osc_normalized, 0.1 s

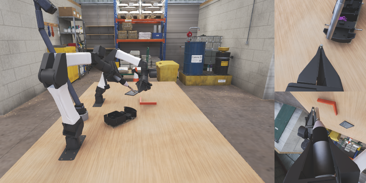R 261 17 255, 57 65 -50, -77 22 -60, 36. L 384 94 158, -7 -76 -64, -74 48 -48, 2. Camera 368 -1014 498, 0 96 -30, 100 -1 -1

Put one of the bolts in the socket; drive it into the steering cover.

[0.000, 0.000, 0.000, 0.000, 0.000, 0.000, 0.30, -0.008, -0.003, -0.011, 0.000, 0.000, 0.000, 1.00]
